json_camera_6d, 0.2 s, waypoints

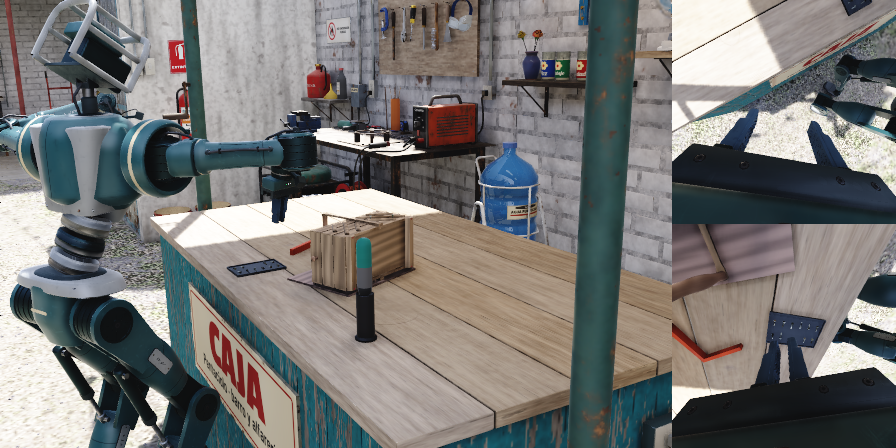R -160 -17 1933, -12 93 35, -63 20 -75, 12. L -646 -189 2212, 36 92 14, -26 24 -93, 69. Base. Camera 599, -3 -97 -24
{"right": {"position": [-0.160, -0.017, 1.933], "rotation": [0.770, 0.310, -0.558, -0.627, 0.201, -0.753], "gripper": 0.012}, "left": {"position": [-0.646, -0.189, 2.212], "rotation": [0.896, -0.298, -0.329, -0.264, 0.240, -0.934], "gripper": 0.069}, "base": [0.000, 0.000, 0.000]}

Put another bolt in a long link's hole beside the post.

{"right": {"position": [-0.178, 0.016, 1.949], "rotation": [0.663, 0.402, -0.632, -0.735, 0.187, -0.652], "gripper": 0.012}, "left": {"position": [-0.646, -0.189, 2.212], "rotation": [0.896, -0.298, -0.329, -0.264, 0.240, -0.934], "gripper": 0.069}, "base": [0.000, 0.000, 0.000]}
